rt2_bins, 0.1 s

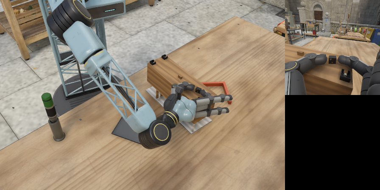R 784 293 942, -48 88 -2, 88 48 3, 26, tips 0 -25 157, 30 121 160, 0 23 160, -30 123 159. Base. Camera 1377 -184 1638, -65 28 -71, 39 92 0

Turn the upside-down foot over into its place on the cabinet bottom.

0 128 128 129 128 128 128 212 128 128 128 128 128 128 128 128 128 128 128 128 128 128 128
